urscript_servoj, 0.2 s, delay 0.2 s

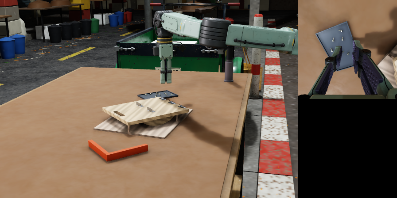R joints -31 98 89 85 82 92 103, 785 -120 83, -1 0 -100, -38 92 0, 22. Torso joints 604. Base. Camera 386 1511 483, 27 -92 -28, -96 -27 -2
servoj([-0.5399, 1.7072, 1.5469, 1.4883, 1.4288, 1.6097, 1.7978])
rq_move(208)
set_torso([0.604])
set_base([0.000, 0.000, 0.0000])

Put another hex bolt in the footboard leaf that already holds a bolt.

servoj([-0.5142, 1.6465, 1.6064, 1.4815, 1.4885, 1.5404, 1.7639])
